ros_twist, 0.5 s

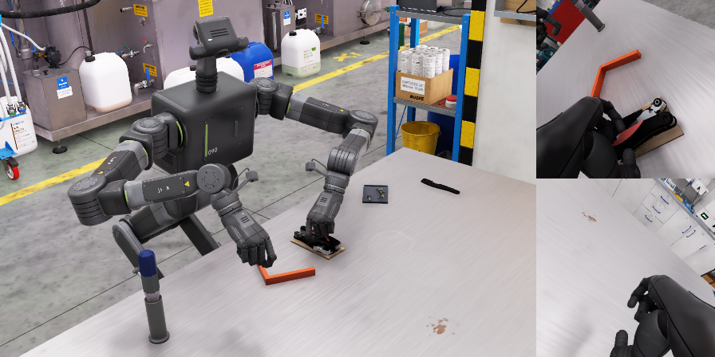R 560 -316 131, 0 0 -100, 100 -1 0, 21, tips 17 22 107, 16 73 108, 7 44 74, -10 40 66, -21 39 59. L 484 5 19, 6 5 -100, -6 100 4, 15, tips 17 -26 107, 18 -66 108, 7 -45 62, -10 -43 56, -22 -42 51. Base. Camera 1511 -1185 973, -65 63 -44, 71 70 -5

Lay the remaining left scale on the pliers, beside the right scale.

right_twist: {linear: {x: 0.000, y: 0.000, z: 0.000}, angular: {x: 0.00, y: 0.00, z: 0.00}}
right_gripper: {position: 0.021}
right_thumb: {thumb_x: 0.000, thumb_y: 0.000, thumb_z: 0.000}
right_index: {index_x: 0.000, index_y: 0.000, index_z: 0.000}
right_middle: {middle_x: 0.000, middle_y: 0.000, middle_z: 0.000}
right_ring: {ring_x: 0.000, ring_y: 0.000, ring_z: 0.000}
right_little: {little_x: 0.000, little_y: 0.000, little_z: 0.000}
left_twist: {linear: {x: 0.000, y: 0.000, z: 0.000}, angular: {x: 0.00, y: 0.00, z: 0.00}}
left_gripper: {position: 0.019}
left_thumb: {thumb_x: 0.000, thumb_y: 0.004, thumb_z: -0.001}
left_index: {index_x: -0.001, index_y: -0.005, index_z: 0.000}
left_middle: {middle_x: 0.000, middle_y: 0.002, middle_z: 0.021}
left_ring: {ring_x: 0.001, ring_y: 0.005, ring_z: 0.020}
left_little: {little_x: 0.000, little_y: 0.004, little_z: 0.014}
cmd_vel: {linear: {x: 0.000, y: 0.000}, angular: {z: 0.000}}
